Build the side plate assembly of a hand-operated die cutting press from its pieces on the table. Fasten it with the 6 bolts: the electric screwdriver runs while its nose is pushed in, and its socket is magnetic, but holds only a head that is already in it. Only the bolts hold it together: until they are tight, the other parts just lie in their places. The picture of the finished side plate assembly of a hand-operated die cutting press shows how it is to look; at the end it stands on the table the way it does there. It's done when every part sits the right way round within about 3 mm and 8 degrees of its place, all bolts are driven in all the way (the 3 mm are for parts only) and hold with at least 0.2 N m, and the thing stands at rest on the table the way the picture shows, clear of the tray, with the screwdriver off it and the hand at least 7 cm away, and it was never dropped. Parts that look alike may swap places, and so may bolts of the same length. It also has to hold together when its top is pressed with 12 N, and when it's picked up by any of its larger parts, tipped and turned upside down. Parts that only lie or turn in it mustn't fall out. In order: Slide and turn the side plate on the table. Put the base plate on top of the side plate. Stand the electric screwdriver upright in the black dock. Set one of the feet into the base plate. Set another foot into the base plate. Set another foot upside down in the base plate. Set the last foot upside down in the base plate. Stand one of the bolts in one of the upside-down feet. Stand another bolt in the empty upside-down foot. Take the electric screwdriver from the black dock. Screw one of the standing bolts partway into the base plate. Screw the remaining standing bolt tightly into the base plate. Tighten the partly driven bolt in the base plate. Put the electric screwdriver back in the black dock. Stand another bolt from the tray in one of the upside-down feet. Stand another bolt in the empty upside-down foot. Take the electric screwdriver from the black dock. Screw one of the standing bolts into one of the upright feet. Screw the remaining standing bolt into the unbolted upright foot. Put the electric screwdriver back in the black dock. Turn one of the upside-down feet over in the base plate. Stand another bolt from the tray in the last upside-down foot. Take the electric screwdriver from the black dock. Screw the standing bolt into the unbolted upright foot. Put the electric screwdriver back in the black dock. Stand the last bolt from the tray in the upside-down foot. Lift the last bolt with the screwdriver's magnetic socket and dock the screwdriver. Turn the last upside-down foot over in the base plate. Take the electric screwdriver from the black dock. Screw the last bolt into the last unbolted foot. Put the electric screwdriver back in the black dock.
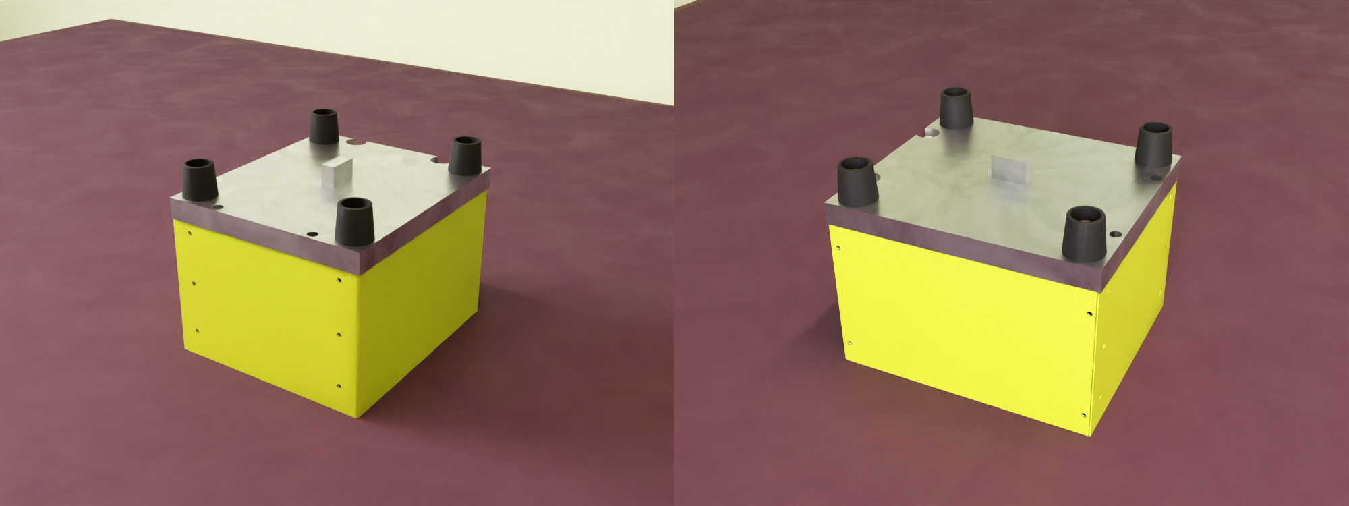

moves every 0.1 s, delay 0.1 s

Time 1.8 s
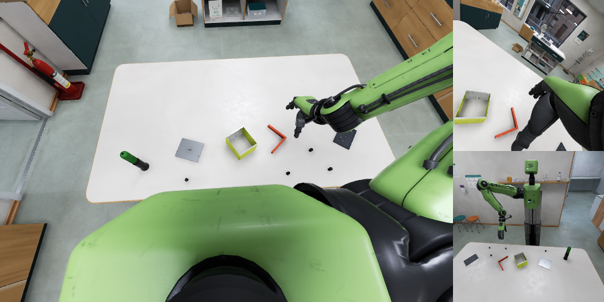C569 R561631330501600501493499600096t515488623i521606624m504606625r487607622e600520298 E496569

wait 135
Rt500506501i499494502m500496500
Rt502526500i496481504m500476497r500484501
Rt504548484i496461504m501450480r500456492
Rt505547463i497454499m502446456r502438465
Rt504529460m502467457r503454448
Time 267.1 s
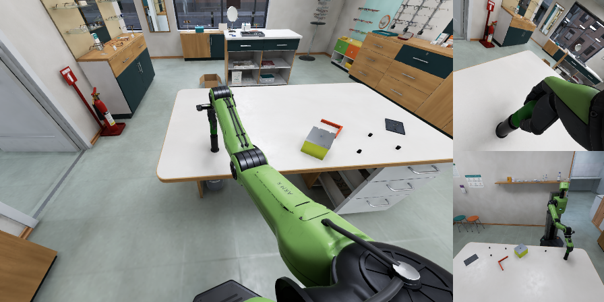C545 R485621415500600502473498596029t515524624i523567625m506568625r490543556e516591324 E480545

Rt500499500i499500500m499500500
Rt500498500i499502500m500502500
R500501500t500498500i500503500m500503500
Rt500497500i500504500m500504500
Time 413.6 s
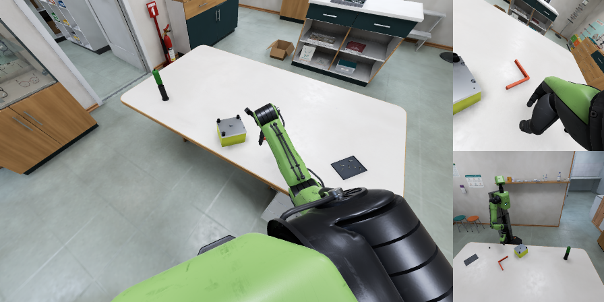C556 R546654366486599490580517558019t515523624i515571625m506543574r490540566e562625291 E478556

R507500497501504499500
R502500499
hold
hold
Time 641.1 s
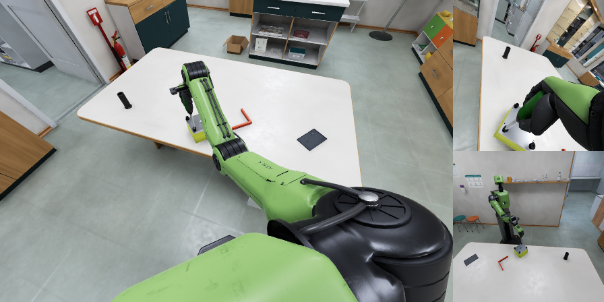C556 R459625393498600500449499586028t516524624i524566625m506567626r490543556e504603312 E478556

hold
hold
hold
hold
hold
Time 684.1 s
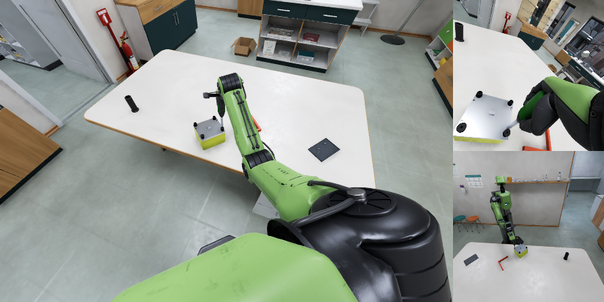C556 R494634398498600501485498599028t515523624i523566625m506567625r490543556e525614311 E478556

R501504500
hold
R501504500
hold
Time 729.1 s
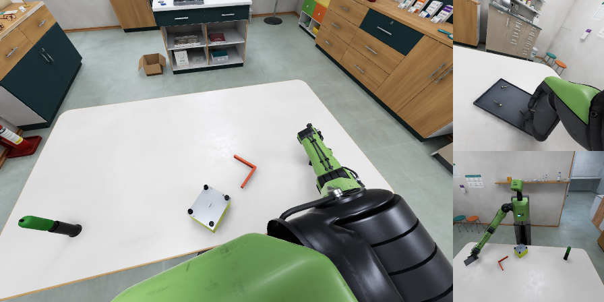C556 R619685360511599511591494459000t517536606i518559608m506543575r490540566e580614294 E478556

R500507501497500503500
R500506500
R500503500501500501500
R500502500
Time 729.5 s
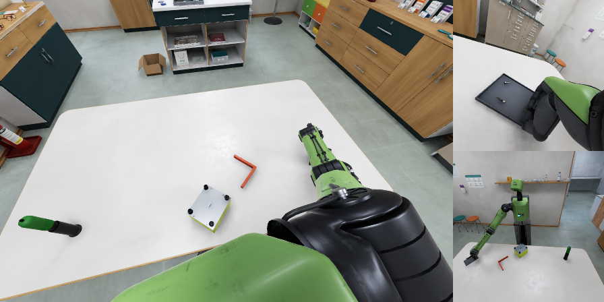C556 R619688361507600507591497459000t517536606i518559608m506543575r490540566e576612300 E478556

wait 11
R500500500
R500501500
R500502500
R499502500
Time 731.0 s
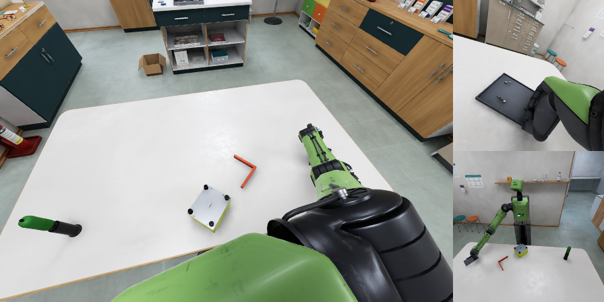C556 R619689361507599508591497459000t517536606i518559608m506543575r490540566e576612300 E478556

R499502500
hold
R500501500500500500500
hold
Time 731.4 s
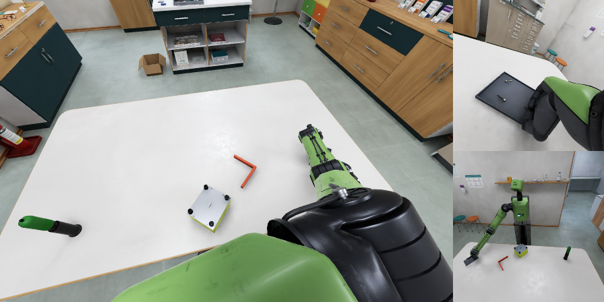C556 R619689361506599508591498459000t517536606i518559608m506543575r490540566e576612300 E478556

hold
hold
hold
Rt500502500i500499500
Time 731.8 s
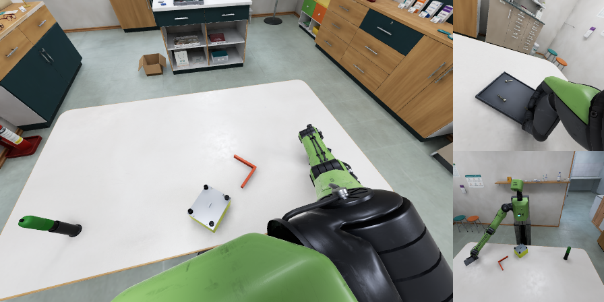C556 R619690361506599508591498459000t517536606i518559608m506543575r490540566e576612301 E478556

Rt501504498i501497498m500500498r500500499
Rt501506497i501495497m500500497r500500497
Rt501506497i501495497m500500497
R500500500t500502500i500498500m500500497r500500497
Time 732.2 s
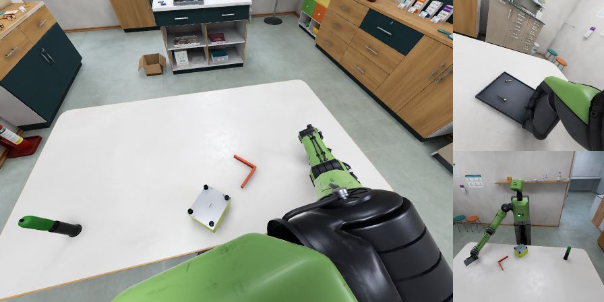C556 R619690361506599508591498459000t518539605i519556606m506543573r490541565e576612301 E478556

Rt500502499i500498499m500500497r500500497
Rm500500497
Rt500504499i501496499m500500497r500500497
Rm500500497
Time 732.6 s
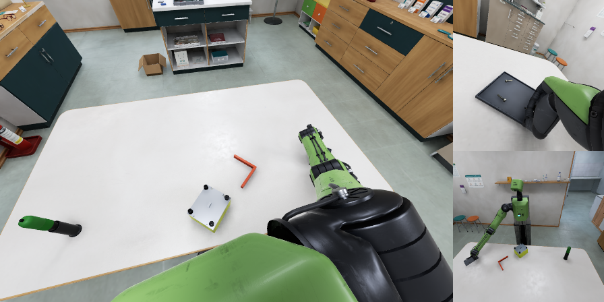C556 R619690361506599508591498459000t518541604i519554606m506543569r490541561e576612301 E478556

Rm500500497r500501497
Rt500505498i500496498m500500497r500501497
Rm500500497
Ri501495497m500501498r500501498
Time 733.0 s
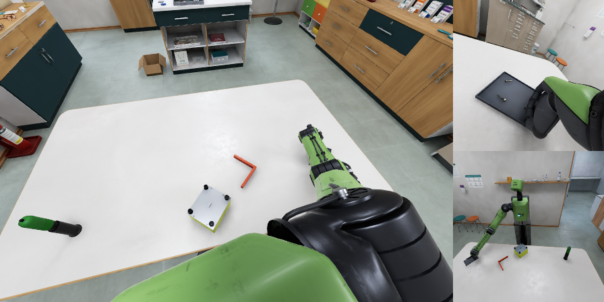C556 R619690361506599508591498459000t518541605i519554607m506543565r490541558e576612301 E478556

Ri501496498
Rt501503498m500501499r500501499
R500498500i500497499m500501500r500501500
R500496500t500502499i500498499m500500501r500500501
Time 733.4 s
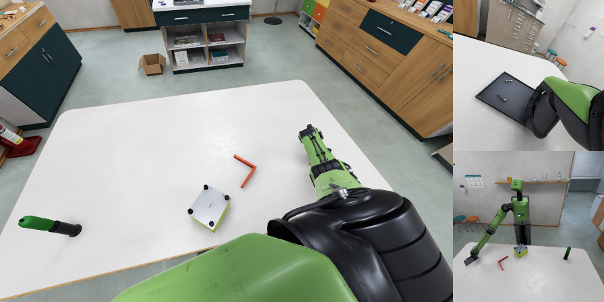C556 R619690361506599508591498459000t518541605i519554607m506544563r490542556e576612301 E478556

R500494500499500499500m500500502r500499502
R500491499498500499500t500502499m500499503r500499503
R499488499498500498500t500501499i500499499
R499486500498500498500m500500502r500500502
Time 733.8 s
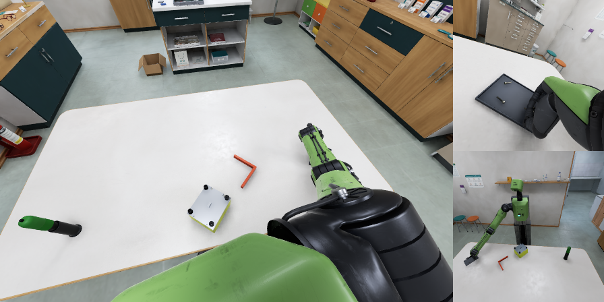C556 R619687361507600507591496459000t518541606i519554607m506544565r490542558e577612300 E478556

R499486500m500500502
R500489500499500499500i500499500m500500502r500499502
R500493500499500499500t500501500
R500496500m500500501
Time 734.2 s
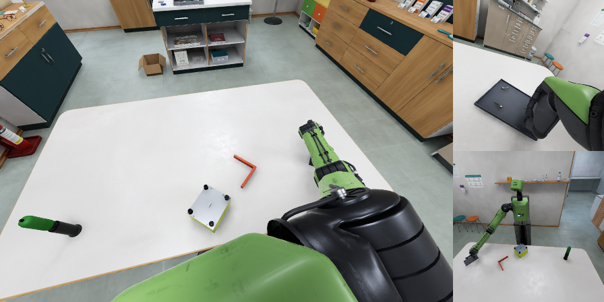C556 R619682361510599505591493459000t518541605i519554607m506544567r490542560e578612299 E478556

Rm500500501
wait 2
Rm500500501
hold
Rr500500501
hold
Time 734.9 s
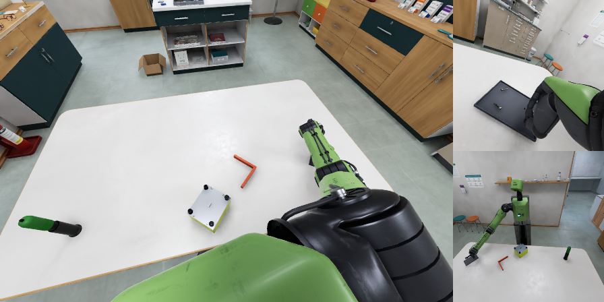C556 R619681361510599504591493459000t518541606i519554607m506544569r490541561e579612299 E478556

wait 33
R497500501499499501500
R493499502498497502500
R485499504496494503500
R478500506494490505500
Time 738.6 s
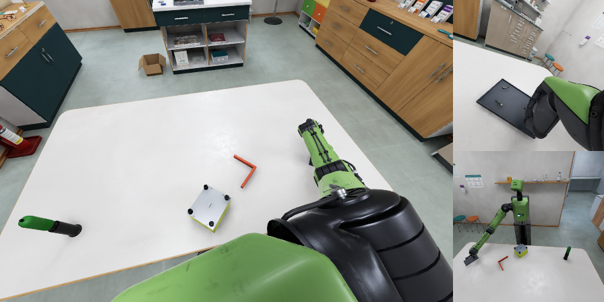C556 R617681361508600502592493462000t518541606i519554607m506544569r490541562e578612299 E478556

R474500507493487506500
R473500509492486507500
R472499509492485507500
R471498508492485507500
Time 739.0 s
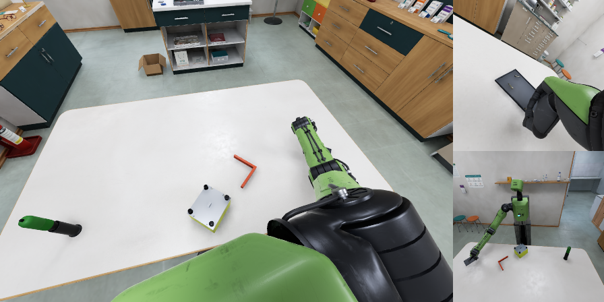C556 R606681364499600492598499481000t518541606i519554607m506544569r490541562e575613300 E478556

R471497508492485507500
R473495508493485507500
R472495507493485506500
R471495507493485507500
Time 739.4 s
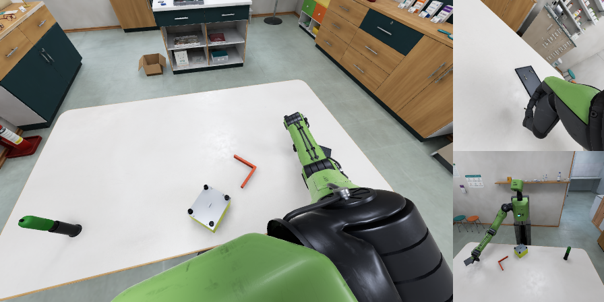C556 R593679367493598480600508503000t518541606i519554607m506544569r490541562e571614302 E478556

R471494506493484506500
R471493505493484506500
R473492505494484506500
R473490506494484506500
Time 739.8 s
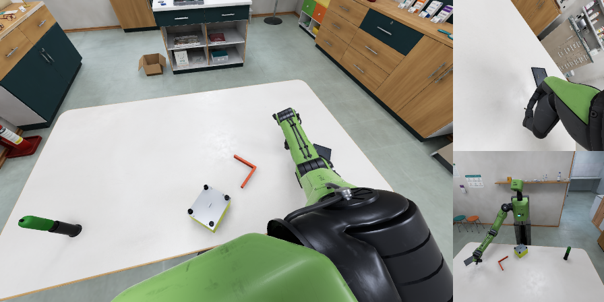C556 R581676369491594468595518525000t518541606i519554607m506544569r490541562e566615304 E478556

R473490505494484506500
R474491504494484505500
R474492503494484505500
R474490503494484505500
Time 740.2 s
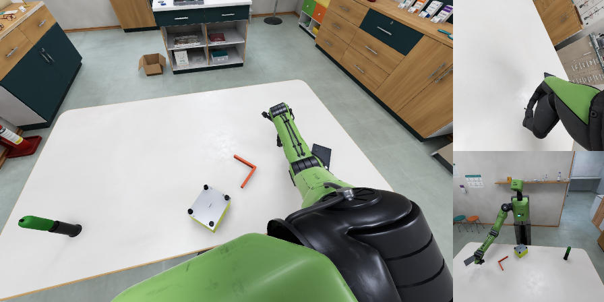C556 R570672370493590458585528545000t518541606i519554607m506544569r490541562e562615305 E478556

R474490503495483505500
R476490504495483505500
R477489504495483505500
R477487505495483505500
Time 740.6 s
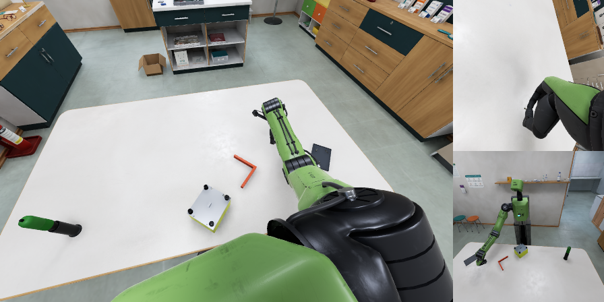C556 R560668371498586449569538562000t518541606i519554607m506544569r490541562e557616307 E478556

R478487504496483504500
R478487504496483504500
R478487503496483504500
R479486503496483504500
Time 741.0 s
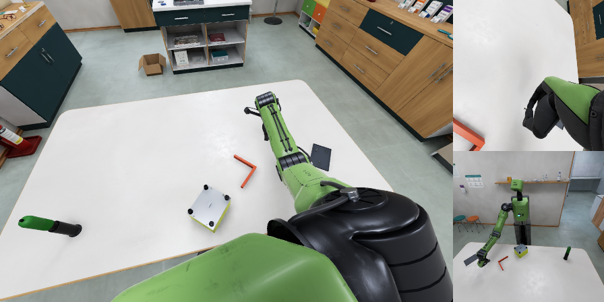C556 R551662373507583445549545574000t518541606i519554607m506544569r490541562e552615309 E478556

R479486503497483504500
R481486503497483503500
R482486502497483503500
R483486501497484503500
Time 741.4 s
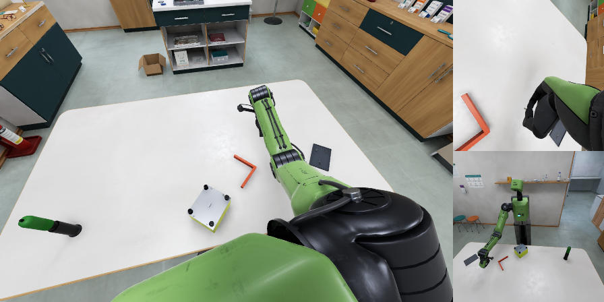C556 R543656374517581444526551582000t518541606i519554607m506544569r490541562e547614311 E478556

R487489500498488502500
R491492500499492501500
R495496500499496501500
hold
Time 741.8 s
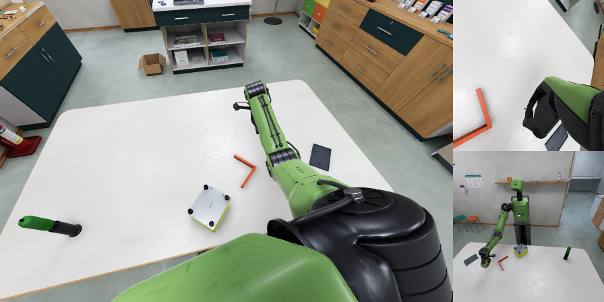C556 R538652374525580445512554584000t518541606i519554607m506544569r490541562e544614312 E478556

hold
hold
hold
B497500501
R498500500500499500500 B489500505
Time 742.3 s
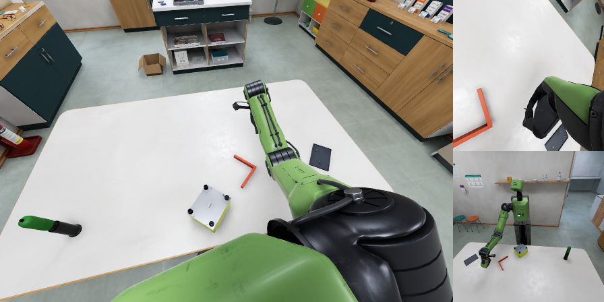C556 R538652374525580445511554583000t518541606i519554607m506544569r490541562e544613312 E478556

R495499500500499501500 B478500511
R491498499501498502500 B466499517
R489498499501497502500 B455499523
R488498499500497502500 B447499526
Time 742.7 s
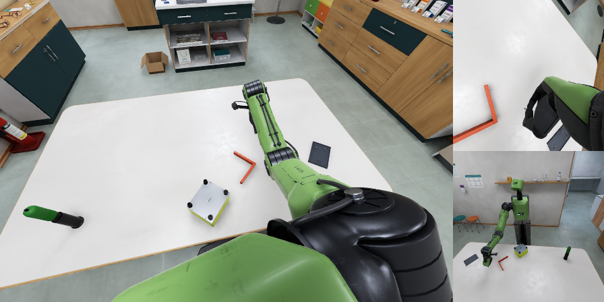C557 R536652374525580445509554584000t518541606i519554607m506544569r490541562e543613312 E478556

R491499499500498502500 B440498528
R493500500 B436498530
R495499500500499501500 B433498530
B434498529
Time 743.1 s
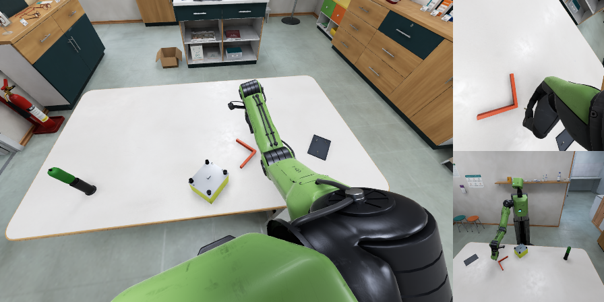C556 R532652375524581446505554584000t518541606i519554607m506544569r490541562e540613313 E478556

R499500500 B436498529
R501501501 B441498526
R503501501500501500500 B447498523
R505501501500501499500 B456499519
